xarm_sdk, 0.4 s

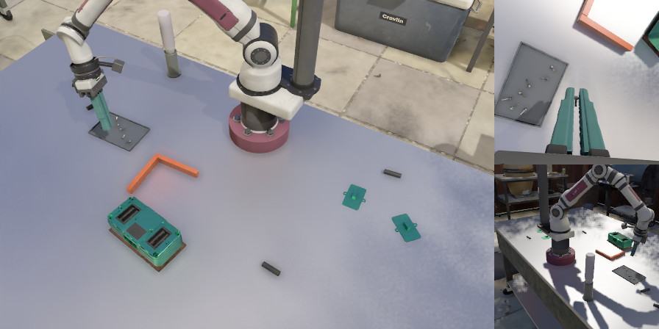R 259 -307 96, 16 26 -95, 89 37 26, 6. Camera 783 442 936, -54 -34 -77, -52 86 -1
arm.set_servo_cartesian([259.1, -307.1, 96.4, 164.9, -10.2, 115.0])
arm.set_gripper_position(65)

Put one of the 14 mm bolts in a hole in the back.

arm.set_servo_cartesian([317.9, -256.2, 108.5, 153.7, -29.0, 103.4])
arm.set_gripper_position(53)
